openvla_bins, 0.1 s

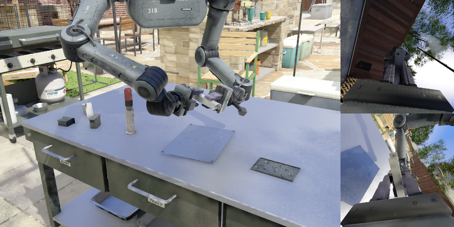R 91 -57 1121, 57 -14 81, 30 -88 -37, 41. L 131 -41 1111, -58 14 -80, 30 -88 -37, 19. Base. Camera 601, -3 -93 -36

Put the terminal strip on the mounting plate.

128 128 128 128 128 128 19 128 128 128 128 128 128 19 128 128 128
